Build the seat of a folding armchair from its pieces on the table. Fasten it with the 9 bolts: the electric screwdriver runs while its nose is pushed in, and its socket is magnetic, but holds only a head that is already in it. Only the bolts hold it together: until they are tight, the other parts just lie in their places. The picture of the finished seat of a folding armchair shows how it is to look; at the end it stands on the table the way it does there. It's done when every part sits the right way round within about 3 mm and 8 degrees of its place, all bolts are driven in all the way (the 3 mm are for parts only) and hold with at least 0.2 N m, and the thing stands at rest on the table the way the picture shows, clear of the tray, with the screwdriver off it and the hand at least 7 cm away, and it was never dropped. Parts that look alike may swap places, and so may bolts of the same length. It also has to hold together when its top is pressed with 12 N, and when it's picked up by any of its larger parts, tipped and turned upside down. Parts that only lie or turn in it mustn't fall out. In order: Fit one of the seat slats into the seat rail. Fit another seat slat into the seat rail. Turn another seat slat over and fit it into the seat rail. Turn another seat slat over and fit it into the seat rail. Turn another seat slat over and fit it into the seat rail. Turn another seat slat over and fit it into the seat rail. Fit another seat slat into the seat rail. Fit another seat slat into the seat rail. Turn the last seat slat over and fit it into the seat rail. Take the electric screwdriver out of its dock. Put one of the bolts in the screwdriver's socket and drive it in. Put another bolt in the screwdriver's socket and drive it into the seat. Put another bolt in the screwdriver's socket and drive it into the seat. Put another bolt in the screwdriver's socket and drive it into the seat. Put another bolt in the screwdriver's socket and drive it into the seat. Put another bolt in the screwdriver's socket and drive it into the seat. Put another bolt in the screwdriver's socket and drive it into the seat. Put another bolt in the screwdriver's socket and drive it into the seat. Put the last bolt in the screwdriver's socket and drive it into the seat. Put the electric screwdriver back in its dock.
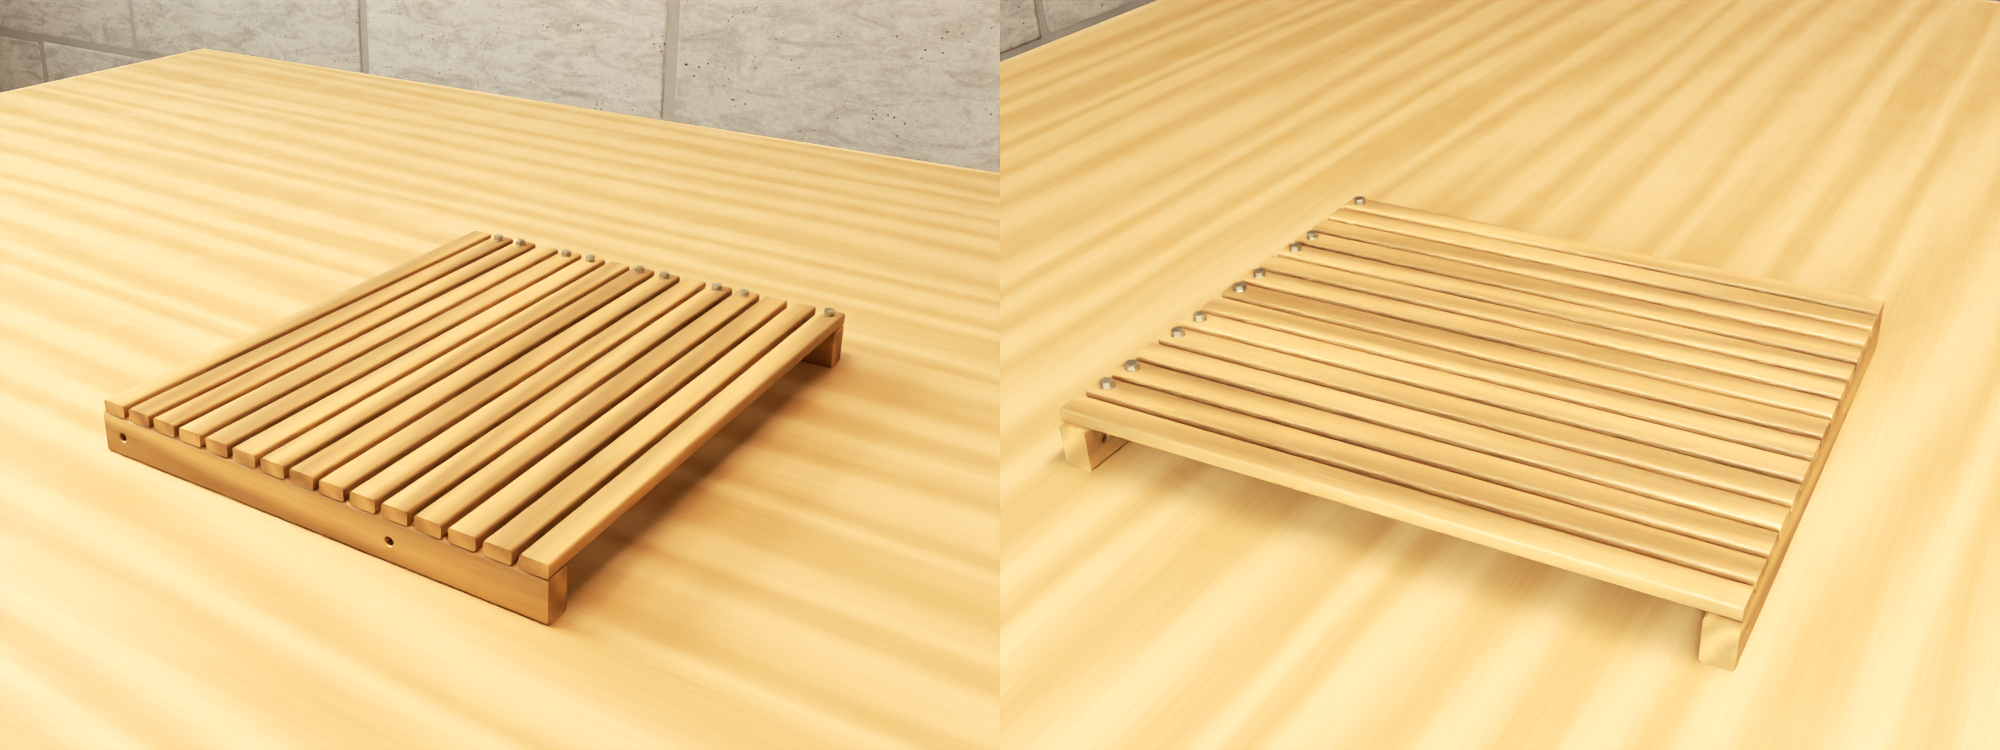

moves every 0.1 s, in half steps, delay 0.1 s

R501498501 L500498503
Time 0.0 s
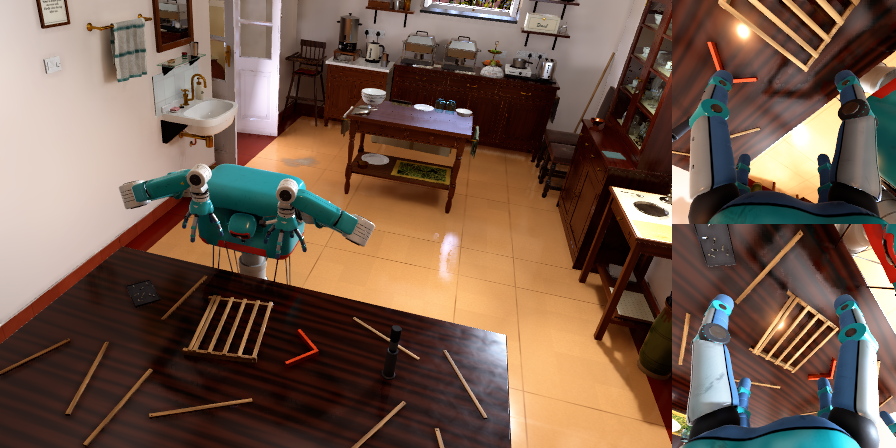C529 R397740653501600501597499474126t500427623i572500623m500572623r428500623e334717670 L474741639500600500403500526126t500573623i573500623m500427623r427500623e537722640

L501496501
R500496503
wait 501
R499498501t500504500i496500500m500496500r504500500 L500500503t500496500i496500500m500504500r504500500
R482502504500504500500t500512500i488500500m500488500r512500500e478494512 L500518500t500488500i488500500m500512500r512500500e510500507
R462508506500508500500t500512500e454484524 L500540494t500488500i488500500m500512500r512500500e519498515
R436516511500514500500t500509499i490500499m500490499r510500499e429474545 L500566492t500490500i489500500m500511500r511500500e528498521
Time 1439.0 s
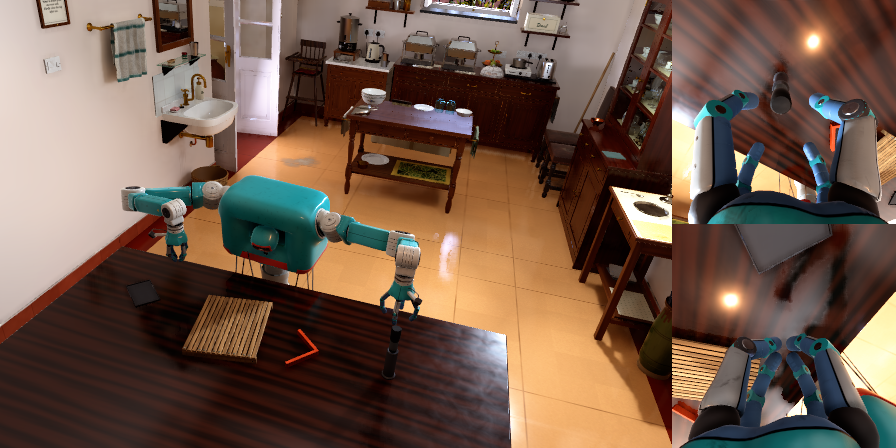C529 R368784671500600500559500581013t500487623i513500623m500513623r487500623e314747717 L570759574500600495465495407075t500544623i544500623m500456623r456500623e577735643

hold
hold
hold
hold
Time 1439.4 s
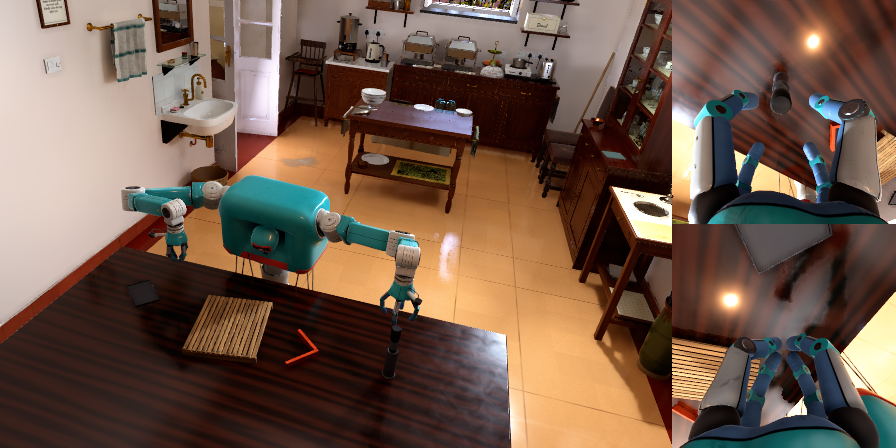C529 R368784671500600500559500581013t500487623i513500623m500513623r487500623e314747717 L570759574500600495465495407075t500544623i544500623m500456623r456500623e577735643

hold
hold
hold
hold
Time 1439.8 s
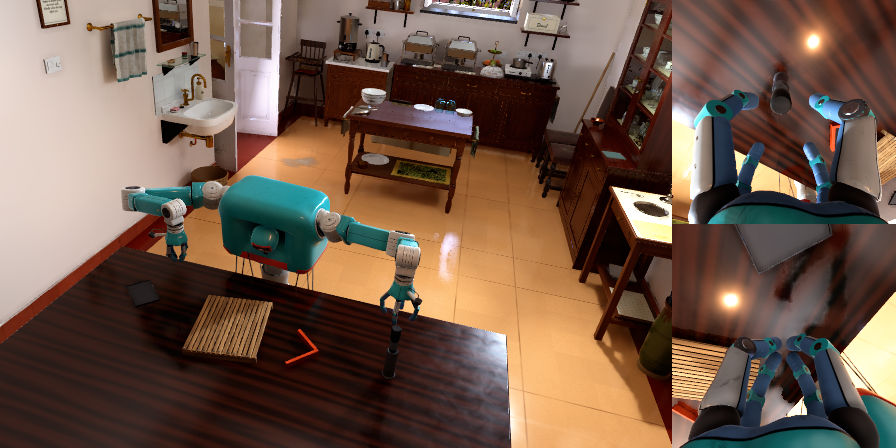C529 R368784671500600500559500581013t500487623i513500623m500513623r487500623e314747717 L570759574500600495465495407075t500544623i544500623m500456623r456500623e577735642

hold
hold
hold
hold
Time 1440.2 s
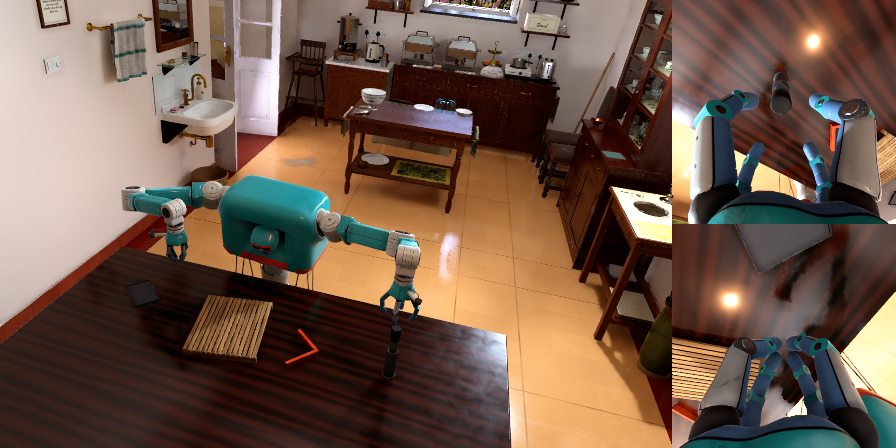C529 R368784671500600500559500581013t500487623i513500623m500513623r487500623e314747717 L570759574500600495465495407075t500544623i544500623m500456623r456500623e577735642

hold
hold
hold
hold
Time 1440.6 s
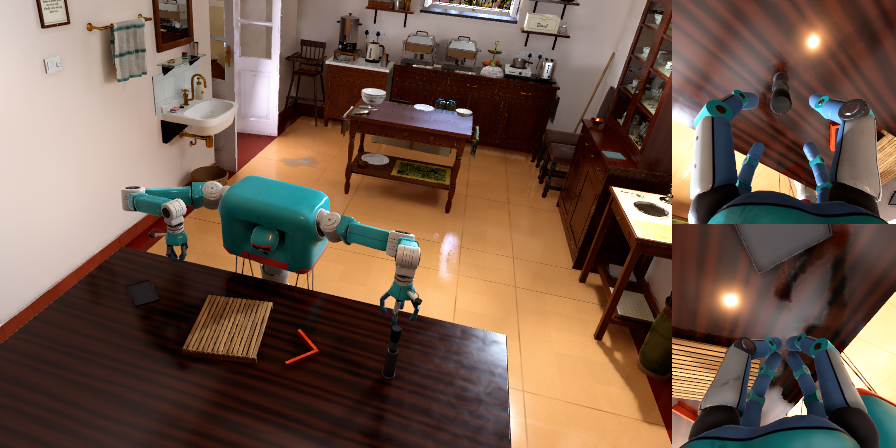C529 R368784671500600500559500581013t500487623i513500623m500513623r487500623e314747717 L570759574500600495465495407075t500544623i544500623m500456623r456500623e577735642

hold
hold
hold
hold
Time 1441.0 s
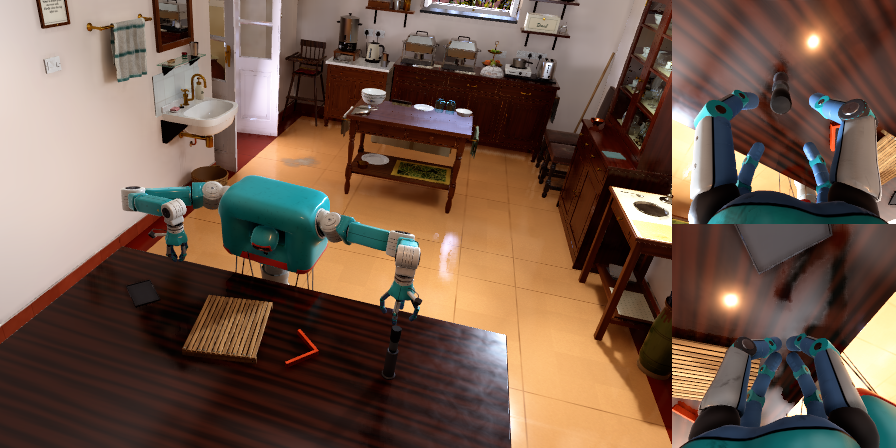C529 R368784671500600500559500581013t500487623i513500623m500513623r487500623e314747717 L570759574500600495465495407075t500544623i544500623m500456623r456500623e577735642

hold
hold
hold
hold
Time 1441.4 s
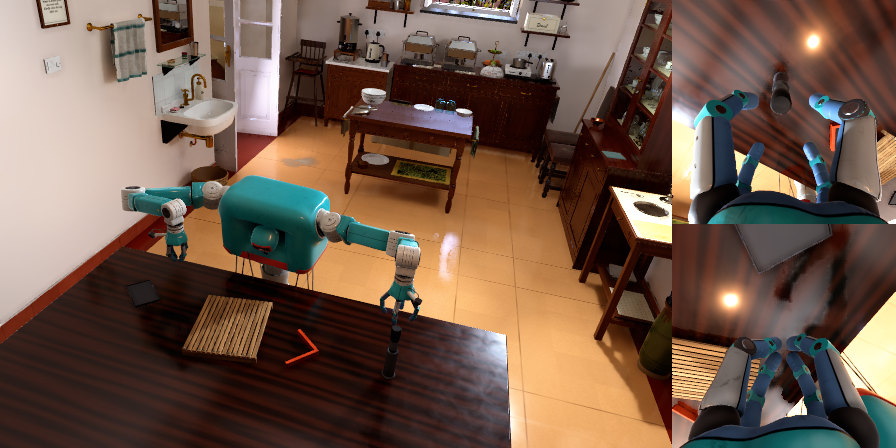C529 R368784671500600500559500581013t500487623i513500623m500513623r487500623e314747717 L570759574500600495465495407075t500544623i544500623m500456623r456500623e577735642

hold
hold
hold
hold
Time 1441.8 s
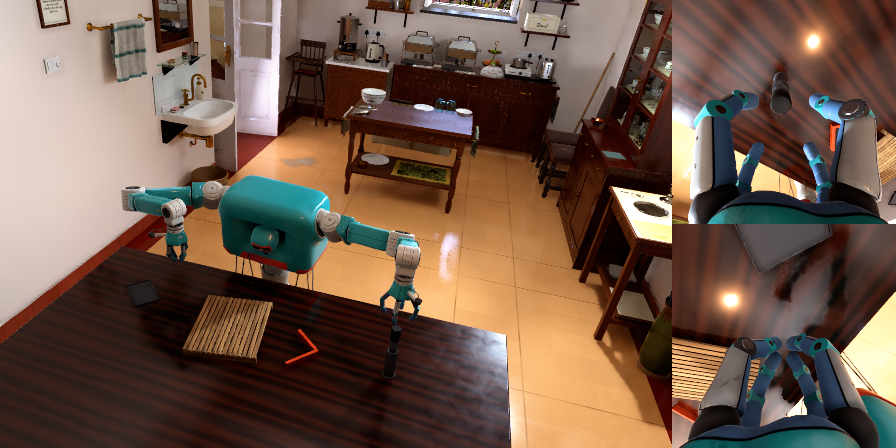C529 R368784671500600500559500581013t500487623i513500623m500513623r487500623e314747717 L570759574500600495465495407075t500544623i544500623m500456623r456500623e577735642

hold
hold
hold
hold
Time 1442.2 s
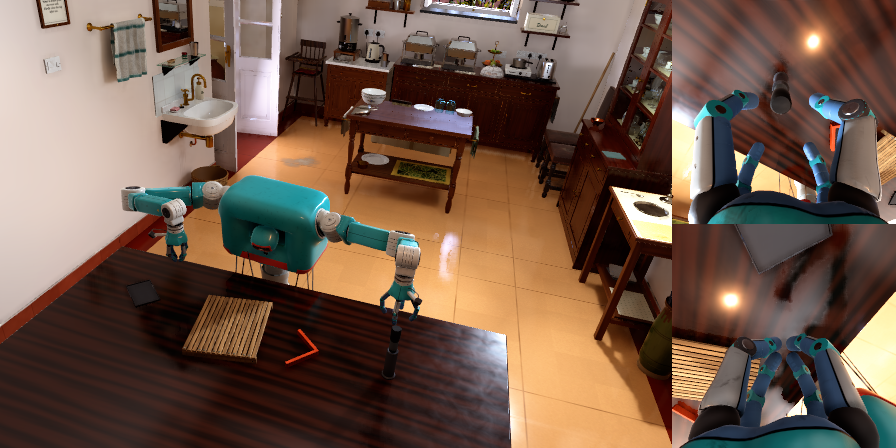C529 R368784671500600500559500581013t500487623i513500623m500513623r487500623e314747717 L570759574500600495465495407075t500544623i544500623m500456623r456500623e577735642

done
